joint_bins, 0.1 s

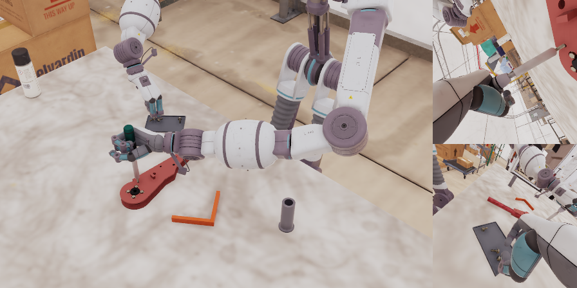R joints 26 72 -45 108 -83 45 118, 461 -346 802, 0 1 -100, 26 96 1, 5, tips 24 40 133, 26 77 136, 9 54 93. L joints 62 27 -80 86 -89 -16 60, 798 -123 965, 97 -23 -1, 23 97 -8, 0, tips 47 -77 128, 30 -50 81, 8 -50 80. Torso joints 547. Base. Camera 1337 900 1970, -52 -54 -66, -70 71 -3

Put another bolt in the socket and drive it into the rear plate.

128 128 128 128 128 128 128 11 128 128 128 128 128 128 128 128 128 128 128 127 127 126 128 130 0 128 128 128 128 128 128 128 128 128 128 128 128 128
